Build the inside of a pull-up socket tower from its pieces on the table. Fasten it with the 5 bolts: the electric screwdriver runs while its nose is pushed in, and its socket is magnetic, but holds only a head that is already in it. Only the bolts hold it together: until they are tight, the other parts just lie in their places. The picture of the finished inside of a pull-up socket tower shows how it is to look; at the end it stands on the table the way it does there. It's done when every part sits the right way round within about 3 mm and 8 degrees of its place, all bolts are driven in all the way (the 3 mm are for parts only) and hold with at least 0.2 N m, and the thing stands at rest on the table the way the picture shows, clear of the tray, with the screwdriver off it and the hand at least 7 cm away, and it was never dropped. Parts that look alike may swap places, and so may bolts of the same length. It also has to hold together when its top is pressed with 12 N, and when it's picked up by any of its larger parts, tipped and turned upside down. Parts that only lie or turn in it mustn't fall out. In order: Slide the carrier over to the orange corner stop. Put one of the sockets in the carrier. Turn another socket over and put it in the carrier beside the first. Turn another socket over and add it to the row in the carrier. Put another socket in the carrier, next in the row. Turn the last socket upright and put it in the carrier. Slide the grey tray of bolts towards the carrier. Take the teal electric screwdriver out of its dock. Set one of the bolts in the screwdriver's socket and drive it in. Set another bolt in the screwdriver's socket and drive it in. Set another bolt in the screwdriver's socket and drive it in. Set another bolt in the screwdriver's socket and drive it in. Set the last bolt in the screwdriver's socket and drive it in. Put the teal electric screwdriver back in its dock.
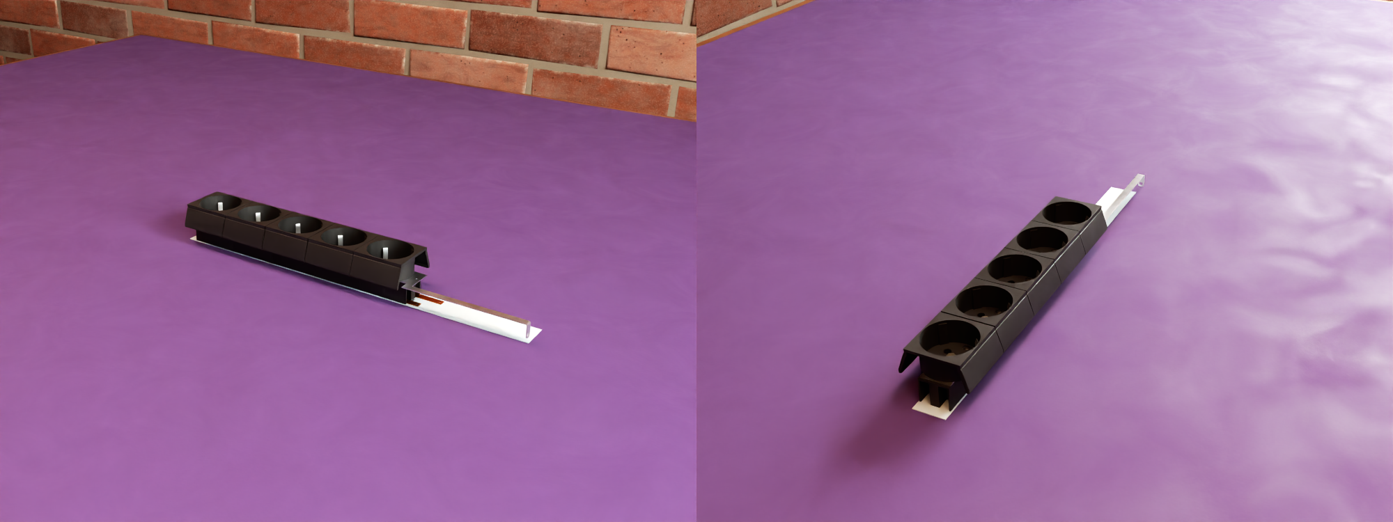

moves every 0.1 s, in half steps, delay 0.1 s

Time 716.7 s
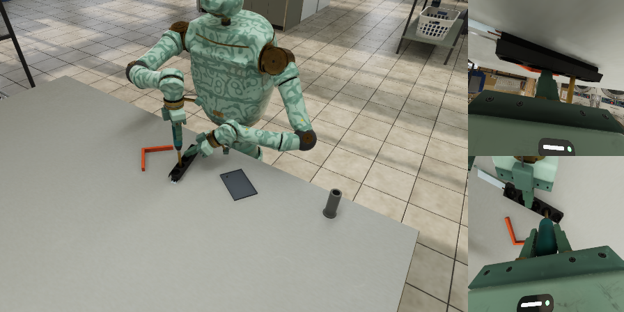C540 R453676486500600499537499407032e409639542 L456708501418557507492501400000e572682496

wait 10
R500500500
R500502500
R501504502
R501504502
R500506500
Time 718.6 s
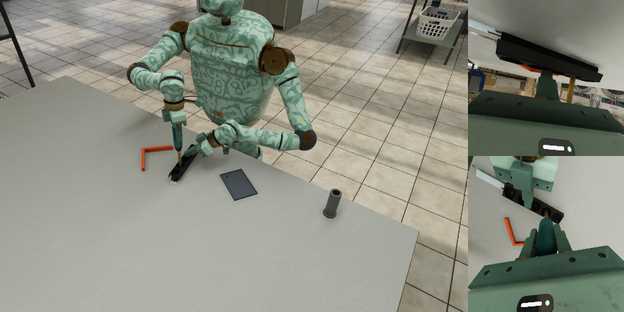C540 R453677486499600499538499407032e410641542 L456708501418557507492501400000e572682496

hold
hold
hold
hold
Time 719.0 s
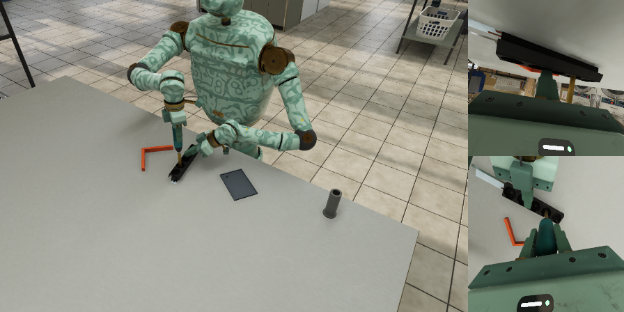C540 R453677486499600499538499407032e410642542 L456708501418557507492501400000e572682496

hold
R501506502
hold
R500508500
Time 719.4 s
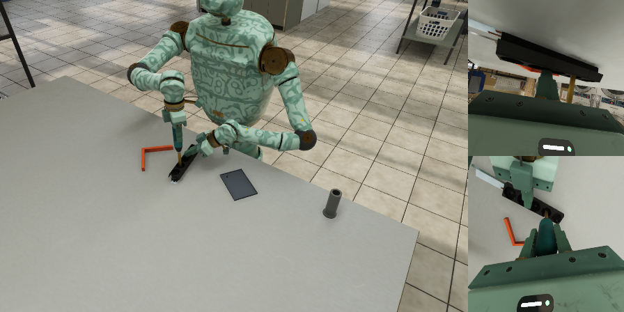C540 R454677486499600499538499407032e410642542 L456708501418557507492501400000e572682496

hold
hold
hold
hold
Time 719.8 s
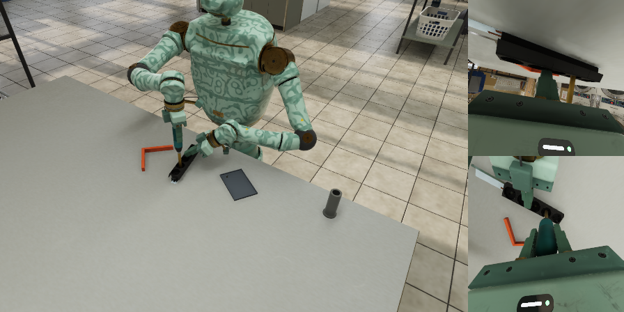C540 R454678486499600499538499407032e410642542 L456708501418557507492501400000e572682496

hold
hold
hold
hold
